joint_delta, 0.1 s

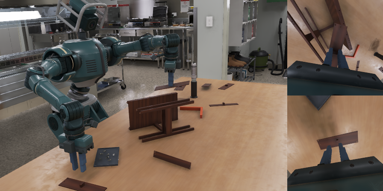R joints 94 59 -114 46 -74 78 -111, 502 -582 73, 0 0 -100, 99 10 0, 24. L joints 102 -7 -93 35 -81 107 -120, 561 15 235, -11 13 -99, -32 94 16, 17. Torso joints 322. Base. Camera 1186 -1207 595, -52 80 -29, 85 53 -5

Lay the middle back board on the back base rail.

L488465509473503516277483 B500500500
